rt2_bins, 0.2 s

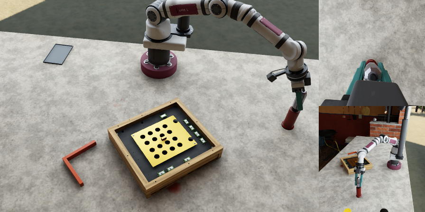R 279 562 130, 1 36 -93, 100 -7 -2, 29. Camera 1135 170 966, -67 -10 -73, -15 99 0

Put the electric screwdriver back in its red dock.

0 128 128 130 128 128 128 254
